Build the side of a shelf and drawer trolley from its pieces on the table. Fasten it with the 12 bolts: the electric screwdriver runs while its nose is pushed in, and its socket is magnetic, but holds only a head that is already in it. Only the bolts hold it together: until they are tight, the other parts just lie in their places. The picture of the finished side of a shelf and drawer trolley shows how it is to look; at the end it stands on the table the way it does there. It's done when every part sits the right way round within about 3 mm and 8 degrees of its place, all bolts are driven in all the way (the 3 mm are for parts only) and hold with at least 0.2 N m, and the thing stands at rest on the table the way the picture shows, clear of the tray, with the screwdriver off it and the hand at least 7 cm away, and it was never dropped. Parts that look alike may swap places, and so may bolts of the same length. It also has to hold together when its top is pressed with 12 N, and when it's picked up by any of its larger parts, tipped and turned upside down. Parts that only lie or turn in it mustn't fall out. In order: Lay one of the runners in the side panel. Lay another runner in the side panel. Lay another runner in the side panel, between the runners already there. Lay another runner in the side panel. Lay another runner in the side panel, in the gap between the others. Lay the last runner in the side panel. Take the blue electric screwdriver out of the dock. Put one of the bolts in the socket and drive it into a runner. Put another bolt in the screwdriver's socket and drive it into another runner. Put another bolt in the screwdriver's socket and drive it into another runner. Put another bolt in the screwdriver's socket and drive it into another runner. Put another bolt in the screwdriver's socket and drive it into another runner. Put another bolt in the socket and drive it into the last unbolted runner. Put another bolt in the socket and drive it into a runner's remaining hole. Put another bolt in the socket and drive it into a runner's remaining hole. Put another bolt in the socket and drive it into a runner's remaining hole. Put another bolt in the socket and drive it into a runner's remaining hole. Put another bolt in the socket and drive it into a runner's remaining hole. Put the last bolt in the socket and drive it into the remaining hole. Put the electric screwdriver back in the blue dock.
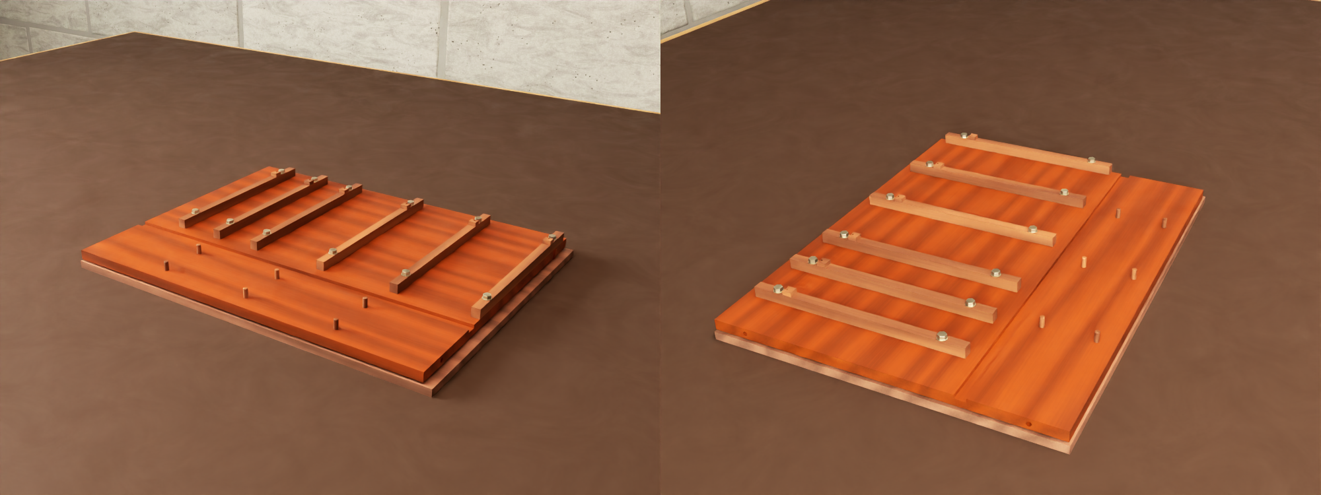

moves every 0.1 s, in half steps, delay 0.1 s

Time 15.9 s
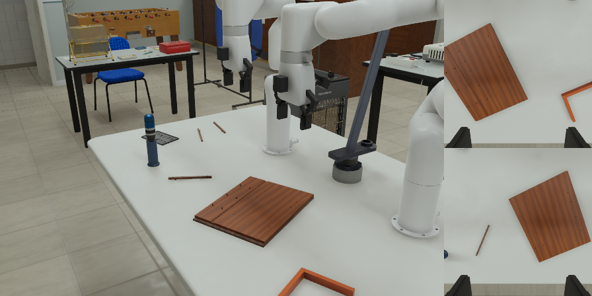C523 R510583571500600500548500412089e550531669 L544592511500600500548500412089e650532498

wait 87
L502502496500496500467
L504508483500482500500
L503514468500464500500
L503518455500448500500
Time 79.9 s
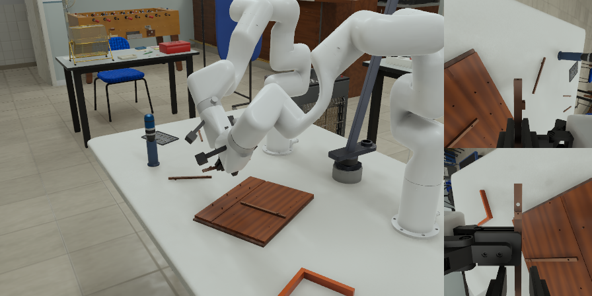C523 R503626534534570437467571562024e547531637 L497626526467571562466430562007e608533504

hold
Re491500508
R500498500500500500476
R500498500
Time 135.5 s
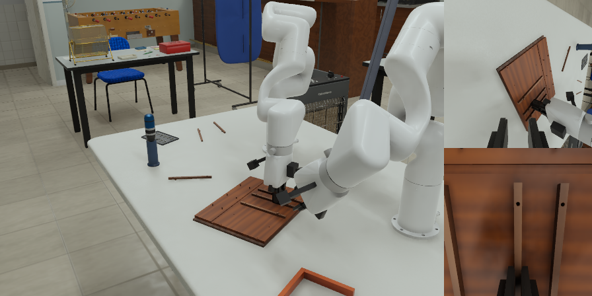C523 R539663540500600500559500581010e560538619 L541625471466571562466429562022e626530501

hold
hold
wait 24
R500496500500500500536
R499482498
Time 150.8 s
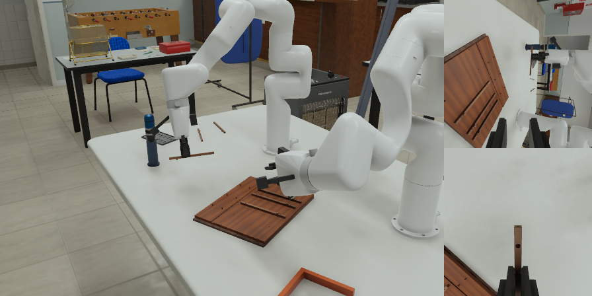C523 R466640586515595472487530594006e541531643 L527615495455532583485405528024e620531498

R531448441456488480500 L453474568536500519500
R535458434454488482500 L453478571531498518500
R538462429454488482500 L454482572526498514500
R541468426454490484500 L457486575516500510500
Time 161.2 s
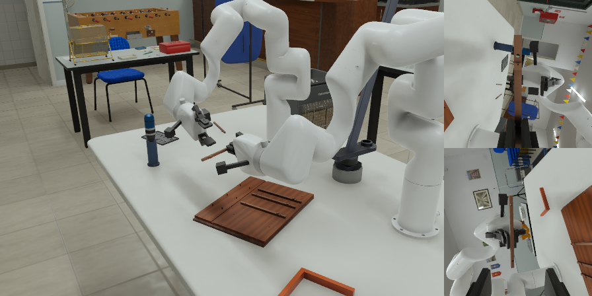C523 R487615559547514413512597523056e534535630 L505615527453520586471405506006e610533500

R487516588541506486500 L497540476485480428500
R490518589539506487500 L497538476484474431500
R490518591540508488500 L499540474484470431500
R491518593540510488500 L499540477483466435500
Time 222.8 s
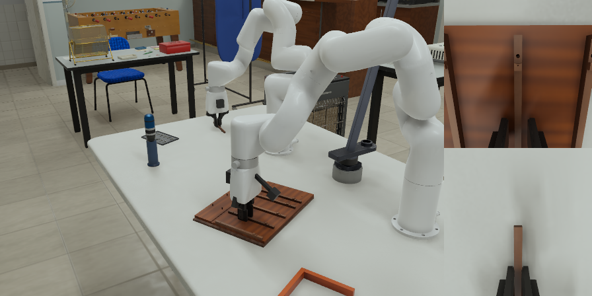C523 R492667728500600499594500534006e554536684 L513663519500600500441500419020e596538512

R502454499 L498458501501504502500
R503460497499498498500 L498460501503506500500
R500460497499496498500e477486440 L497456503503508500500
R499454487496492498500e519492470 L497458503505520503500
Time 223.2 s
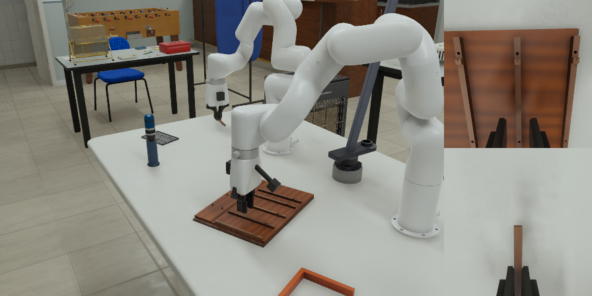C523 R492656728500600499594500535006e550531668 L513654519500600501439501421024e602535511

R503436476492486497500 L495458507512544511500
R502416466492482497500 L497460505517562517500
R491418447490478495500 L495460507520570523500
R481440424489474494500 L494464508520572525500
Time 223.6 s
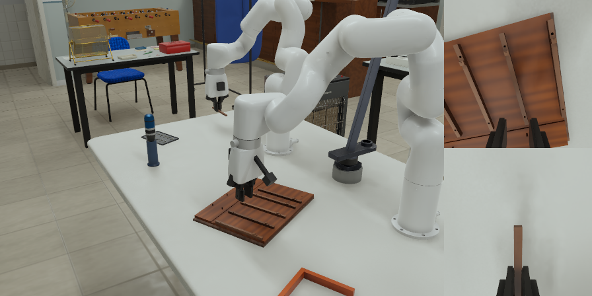C523 R492644724501600496590501543006e565532670 L512646520494599510419501441024e608533509

R470464412488476495500 L495468510517572528500
R465482406488478495500 L495466510514570531500
R461488401489476496500 L494464508512570535500
R462490403487478498500 L492462507512566538500
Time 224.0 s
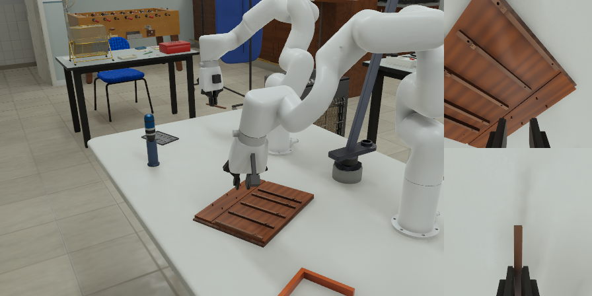C523 R485635703507599488580502560006e572534671 L511637522483594530401484496024e615531508

R465492406487480498500e486500515 L491462508509564540500
R465492403489478499500 L492460507507564544500
R468492403489478499500 L495458507507564547500
R469492405487478501500 L497458508505560549500
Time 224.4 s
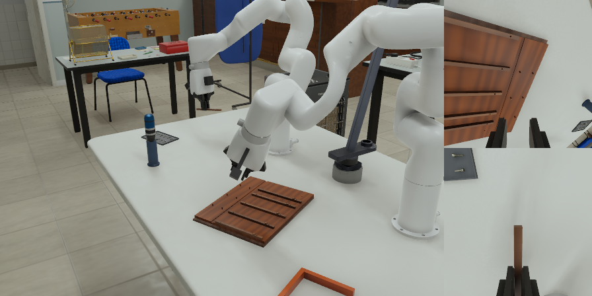C523 R479633686510598483571505570006e570534673 L509630524475586545415458533024e618530507

R470488406487478501500 L497462508504556550500
R473484403487478501500 L497468505503548546500
R481480402487478501500 L497478503501534534500
R489478403486478502500 L497484503500520521500
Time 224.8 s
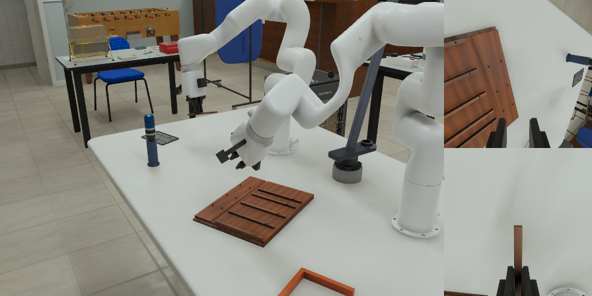C523 R473631665514596476559512580006e564533673 L509622525468574559453434559024e621530507

R496476405486478502500 L497494500501508510500
R499472402486478502500e491502511
R503470407486480502500
R509470407486480502500
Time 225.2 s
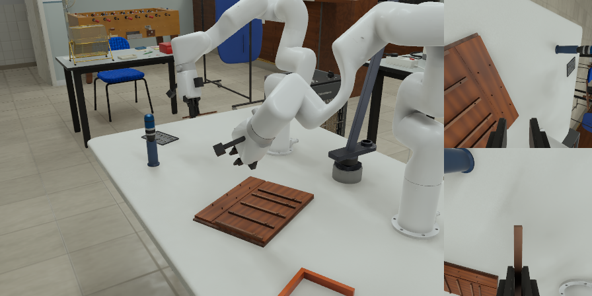C523 R471626644517594470544520587006e561533674 L508620525466571562466429562024e621530507

R512466404486478502500
R514464405486478502500
R516460406484480503500
R518462409484482503500
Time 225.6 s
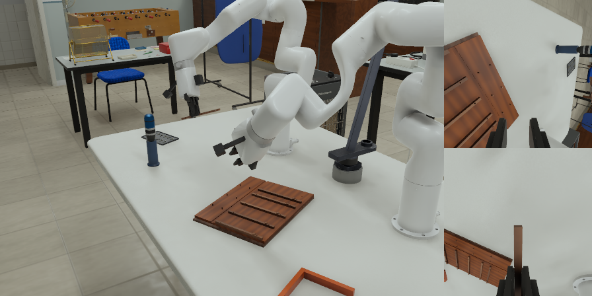C523 R473619624521591464530530591006e559533675 L508620526466571562466429562024e621530507

R523468408486482505500e488502508
R527476401486480505500
R529482400486480505500
R529488397483480505500
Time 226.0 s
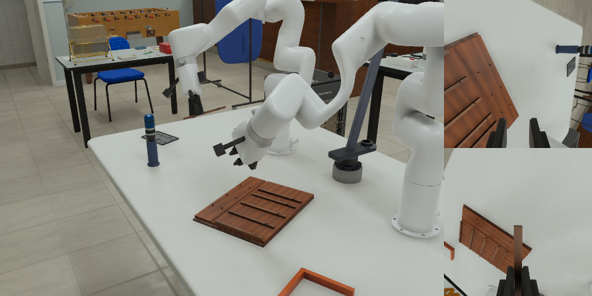C523 R478612604524587458516539590006e557533676 L508620526466571562466429562024e621530507

R530494401483480505500
R527502407484482506500
R524508404483482507500
R522516404483482507500
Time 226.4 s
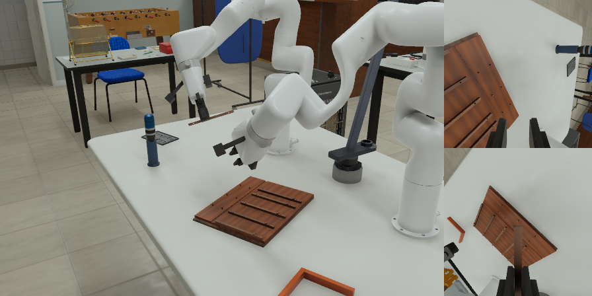C523 R484610583528583452501550587006e552531671 L508620526466571562466429562024e621530507

R520522405483482507500
R521528409483484507500
R518534409483484507500
R518538409484484509500
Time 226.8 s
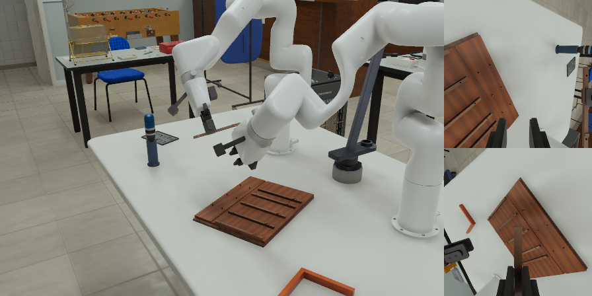C523 R489615560531578446485561578006e546530655 L508620526466571562466429562024e621530507

R518540409484484509500
R518540409483486507500
R515536415483486507500
R512528426485488508500
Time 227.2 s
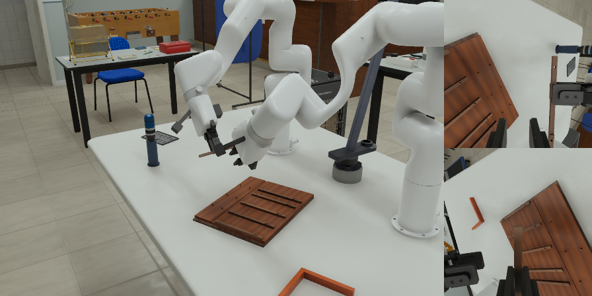C523 R493622543533574442474567570006e544530642 L508620526466571562466429562024e621530507

R508516442490492506500
R501506465493496504500
R498502486
R499500498
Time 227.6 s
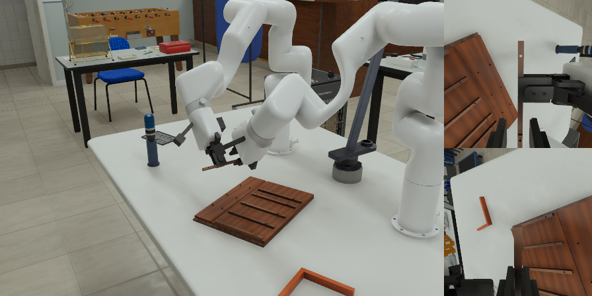C523 R495626530535571438466571562006e543533631 L508620526466571562466429562024e621530507

hold
hold
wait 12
L500504503
L495510510
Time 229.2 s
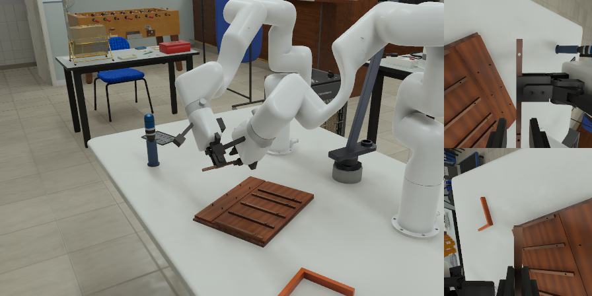C523 R495626529535570438466571561006e543533630 L508620526466571562466429562024e621530507

L493518517497502500500
L490518519
L490516516
L493514514
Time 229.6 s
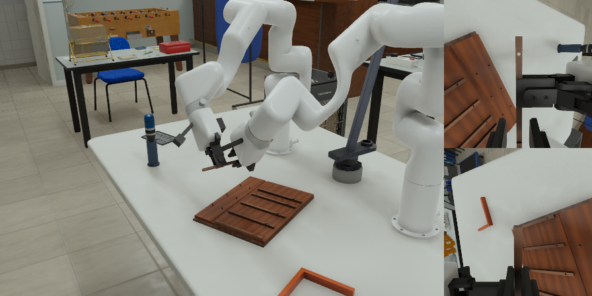C523 R495626529535570438466571562006e543533630 L507624529467571561466430563024e618530507

L494510511
L495508507
hold
hold
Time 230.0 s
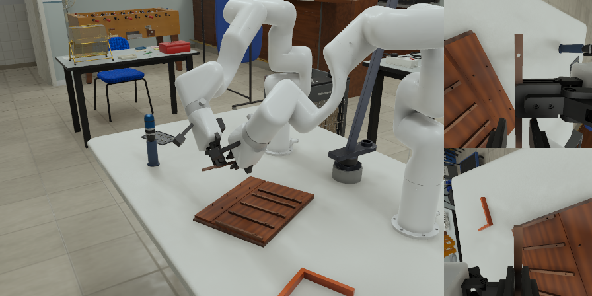C523 R495626529535570438466571561006e543533631 L506626531467572561466430563024e617531507

hold
L500500500
hold
hold
L500500500500500500476
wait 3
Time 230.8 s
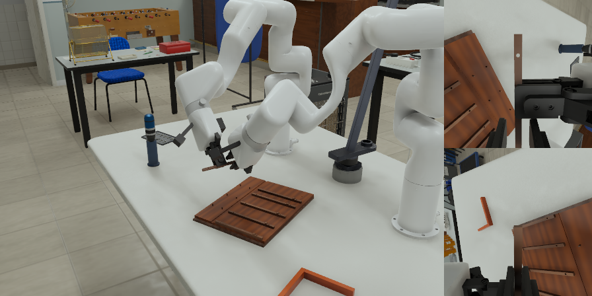C523 R495626529535570438466571561006e543533630 L506626531466571561466430563023e617531507

hold
hold
hold
hold
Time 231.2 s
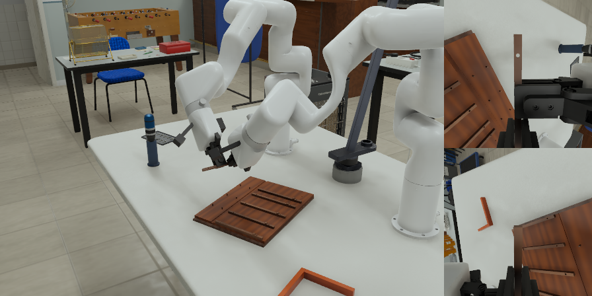C523 R495626529535570438466571561006e543533630 L505626531466571561466430563006e617531507

hold
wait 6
R500500500500500500515
hold
hold
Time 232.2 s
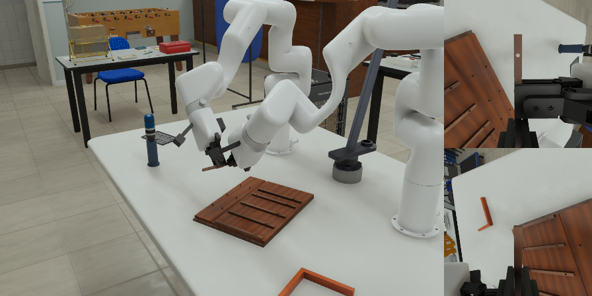C523 R495626529535570438466571561007e543533631 L505626531466571561466430563006e617531507

hold
hold
hold
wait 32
R497494505
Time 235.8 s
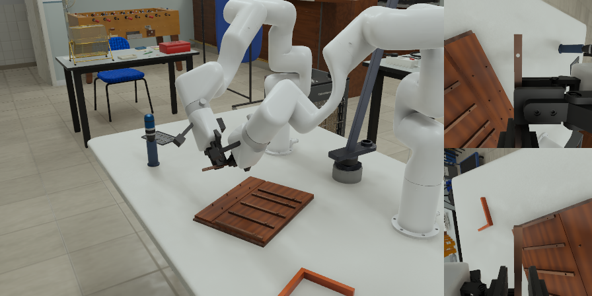C523 R495626529535570438466571561022e543533631 L505626531466571561466430563006e617531507

R489478518
R481462536502502499540
R473452554502508496540
R466456567502516490540 L505502503497502500500
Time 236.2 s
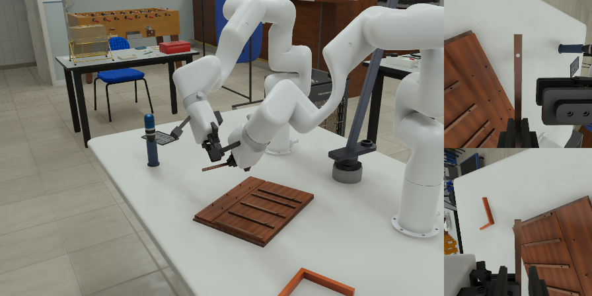C523 R493621535534570438467571562025e543532635 L505626531466571561466430563006e617531507

R461466577501526486536 L518508508489508502500
R461478580501530480500 L534516518478518506500
R457482581501532480500 L548526524470526508500
R457484578500532479500e503500561 L555532529464532508500
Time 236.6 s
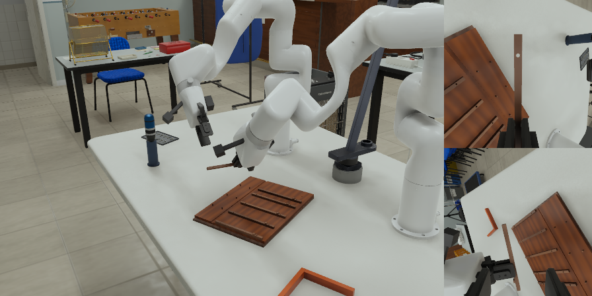C523 R484614551529567432488573567061e544530649 L511628533470577556474436573006e619530508

R460482575500532479500 L559532533461534507500
R460482578500532476500 L561532536463536506500
R464480574499530477500 L560532535464538505500
R461480577497530476500 L560532535464540502500
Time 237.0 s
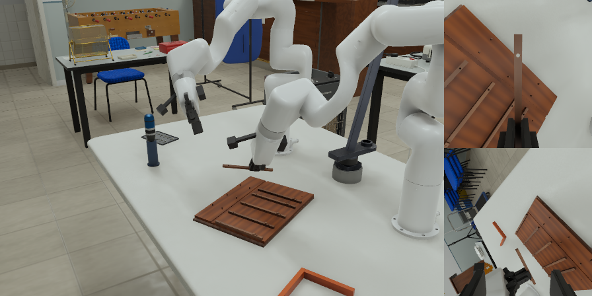C523 R475610570522562425520573566066e547530664 L525636541479590539503461592006e627529511

R461476574497528476500 L559528533465538499500
R460476578497528476500 L562528534466540498500
R462482578496526474500 L560528532468542497500
R462486581495528473500 L563532532469542492500
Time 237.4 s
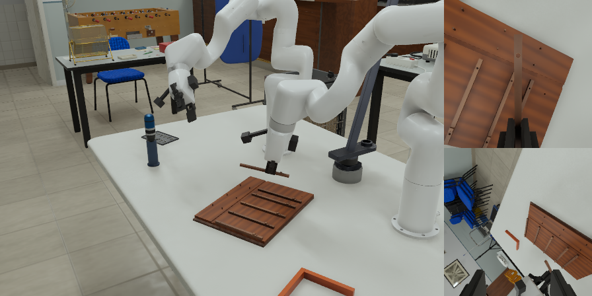C523 R467605586516556419546569557066e550531670 L538642548489597520531484594006e631529513

R465484579495526473500 L562528531471542491500
R464482577493526474500e505502512 L559532528472540490500
R463486576493524474500 L544538520479530492500
R461488577493524471500 L529546515488520492500
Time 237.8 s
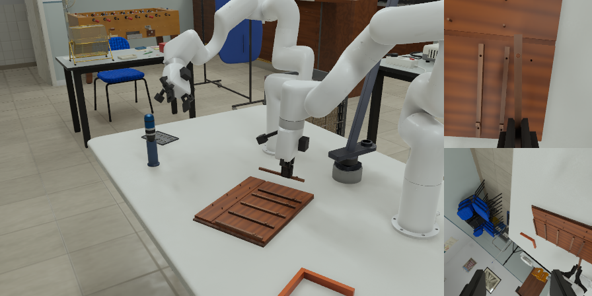C523 R459602603510549414568560542066e551532672 L550649553497600502555499583006e629529514

R461490577493524471500 L515552508493510495500
R458494582492524470500 L504550505
R459500584489522470500 L500542500
R459498584489520470500 L500532500
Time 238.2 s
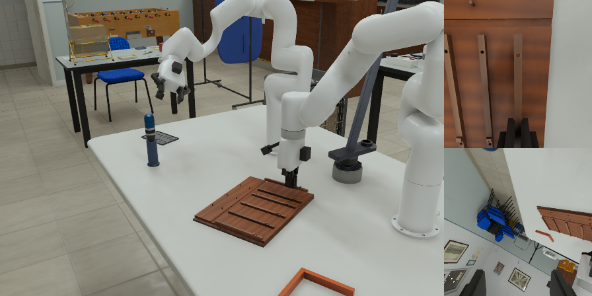C523 R452601618505544410584547527066e548531667 L551658555500600499559501581006e622530514

R457496581489520470500 L500518500
R459494574488518471500
R462504581485520468500
R464508580485518468500
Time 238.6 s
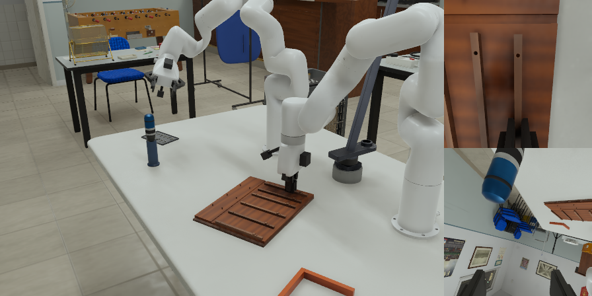C523 R443600636499536407595528510066e528534644 L552662555499600500559501581006e617531514

R466522573485516468500
R468542563486514469500
R470570542489512475500e420558515
R473590521491508484500
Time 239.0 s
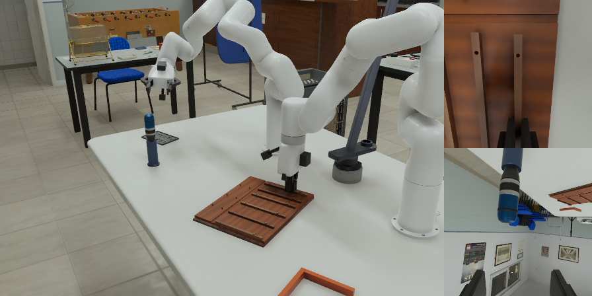C523 R436606650496528404600507497066e510544646 L551661554499600500559501581006e617531514

R482602497495504491500
R488600486497502497500e458546495
R494600476
R498588480
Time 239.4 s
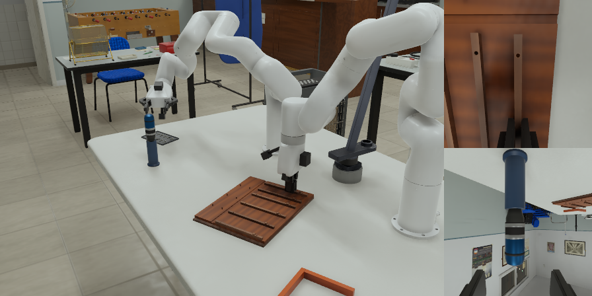C523 R433626650495525403600500495066e497555647 L551661555500600500559501581006e617531514

R498562489500502500500
R499536493
R499518498
hold
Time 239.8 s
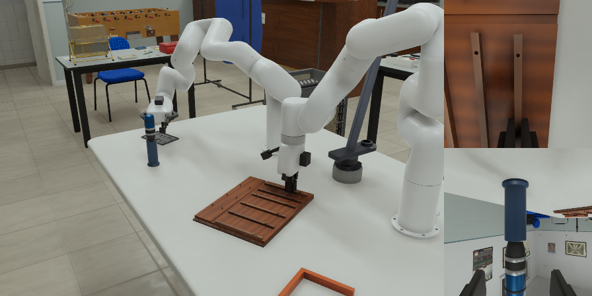C523 R432638647494525403600500494066e492561646 L551661554500600500559501581006e617531514

R500500500
hold
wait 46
L500500503
L498502504
